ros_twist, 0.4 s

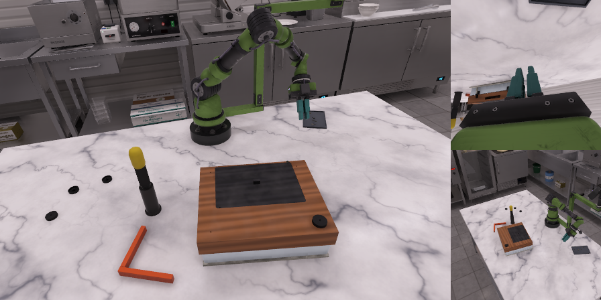R 129 345 92, 59 -11 -80, 19 98 1, 11. Camera 941 -127 592, -80 16 -58, 23 97 -5

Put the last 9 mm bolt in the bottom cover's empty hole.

twist: {linear: {x: -0.152, y: 0.132, z: -0.036}, angular: {x: 0.03, y: 0.58, z: 0.54}}
gripper: {position: 0.011}
